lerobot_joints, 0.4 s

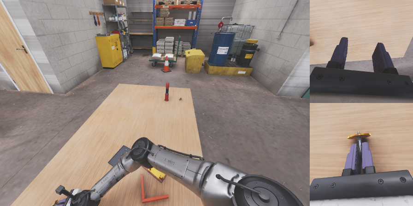R joints 66 19 -109 68 -15 -28 -73, 679 -56 22, 80 37 -47, 43 -90 1, 8. L joints 90 56 -87 119 91 -92 63, 449 250 285, 0 0 -100, 0 100 0, 50. Torso joints 345. Base. Head -64 35. Camera 199 -79 752, 36 -73 -57, -90 -45 0
{"right_j1.pos": 65.8, "right_j2.pos": 19.3, "right_j3.pos": -108.9, "right_j4.pos": 68.2, "right_j5.pos": -14.8, "right_j6.pos": -27.7, "right_j7.pos": -73.2, "right_grip.pos": 8, "left_j1.pos": 89.8, "left_j2.pos": 56.0, "left_j3.pos": -87.1, "left_j4.pos": 119.4, "left_j5.pos": 91.1, "left_j6.pos": -92.5, "left_j7.pos": 63.4, "left_grip.pos": 53, "t1.pos": 344.8, "forward.pos": 0.0, "left.pos": 0.0, "turn_left.pos": 0.0, "pan.pos": -63.6, "tilt.pos": 35.0}

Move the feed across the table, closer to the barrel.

{"right_j1.pos": 66.2, "right_j2.pos": 19.8, "right_j3.pos": -109.4, "right_j4.pos": 69.5, "right_j5.pos": -14.1, "right_j6.pos": -28.3, "right_j7.pos": -73.5, "right_grip.pos": 17, "left_j1.pos": 89.8, "left_j2.pos": 56.0, "left_j3.pos": -87.1, "left_j4.pos": 119.5, "left_j5.pos": 91.1, "left_j6.pos": -92.5, "left_j7.pos": 63.5, "left_grip.pos": 53, "t1.pos": 344.7, "forward.pos": 0.0, "left.pos": 0.0, "turn_left.pos": 0.0, "pan.pos": -63.5, "tilt.pos": 35.0}
